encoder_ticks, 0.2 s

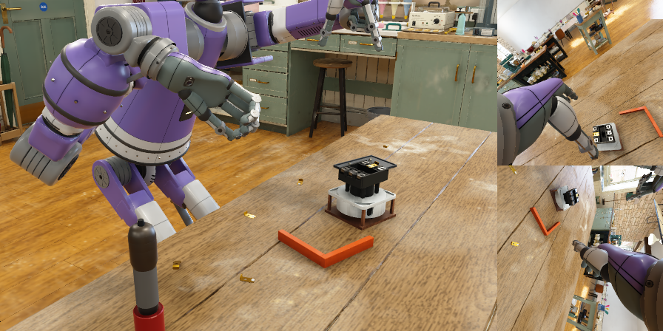R joints 36 58 38 125 77 -85 -65, 464 -407 1033, 66 -38 -65, 44 90 -9, 0, tips 64 95 80, 23 80 105, 4 84 111, -13 78 106. L joints 134 14 -61 102 68 -115 77, 483 -25 1133, 0 0 -100, -100 0 0, 72, tips 15 12 123, 15 -105 124, 6 -44 74, -10 -40 66. Torso joints 347. Base. Camera 888 -944 1254, -54 77 -36, 82 57 0
2459,2703,2477,3467,2927,1076,1307,0,64,95,80,23,80,105,4,84,111,-13,78,106,3569,2207,1352,3214,2827,737,2928,72,15,12,123,15,-105,124,6,-44,74,-10,-40,66,347,0,0,2048

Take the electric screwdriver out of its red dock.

2405,2623,2519,3421,2869,1145,1136,0,64,96,81,23,80,105,5,84,111,-13,79,106,3569,2206,1352,3213,2827,736,2928,71,15,12,123,16,-106,124,6,-44,74,-10,-40,66,347,0,0,2048
